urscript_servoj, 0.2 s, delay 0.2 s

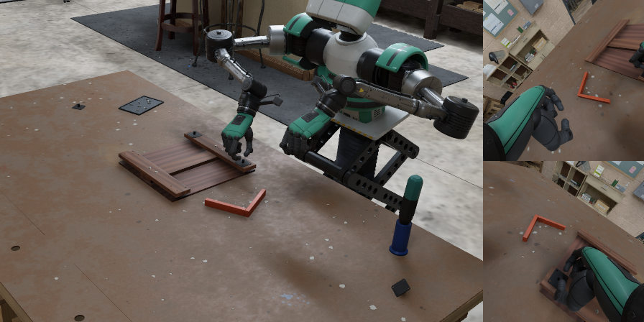R joints 100 37 -93 113 49 -63 78, 542 6 802, -1 19 -98, 98 19 3, 8, tips 18 30 107, 18 64 108, 6 43 74, -10 40 66, -22 39 59. L joints 100 70 -69 110 78 -72 26, 573 260 933, 1 0 -100, -97 26 -1, 9, tips 18 -30 107, 18 -64 107, 6 -44 74, -10 -40 66, -22 -39 59. Torso joints 138. Base. Camera 1707 1296 1714, -59 -66 -47, -76 65 5
servoj([1.7492, 0.6542, -1.6292, 1.9681, 0.8625, -1.0917, 1.3631]) # right
rq_move(233) # right
set_thumb([0.018, 0.030, 0.107]) # right
set_index([0.018, 0.064, 0.108]) # right
set_middle([0.006, 0.043, 0.074]) # right
set_ring([-0.010, 0.040, 0.066]) # right
set_little([-0.022, 0.039, 0.059]) # right
servoj([1.7438, 1.2140, -1.2076, 1.9186, 1.3538, -1.2488, 0.4508]) # left
rq_move(232) # left
set_thumb([0.018, -0.030, 0.107]) # left
set_index([0.018, -0.064, 0.107]) # left
set_middle([0.006, -0.044, 0.074]) # left
set_ring([-0.010, -0.040, 0.066]) # left
set_little([-0.022, -0.039, 0.059]) # left
set_torso([0.138])
set_base([0.000, 0.000, 0.0000])

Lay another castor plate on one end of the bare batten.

servoj([1.7958, 0.8088, -1.5749, 2.0159, 0.9503, -1.1442, 1.3353]) # right
set_thumb([0.018, 0.031, 0.107]) # right
set_index([0.018, 0.064, 0.107]) # right
set_little([-0.021, 0.039, 0.059]) # right
servoj([1.7444, 1.2138, -1.2069, 1.9180, 1.3554, -1.2493, 0.4500]) # left
rq_move(231) # left
set_little([-0.021, -0.039, 0.059]) # left
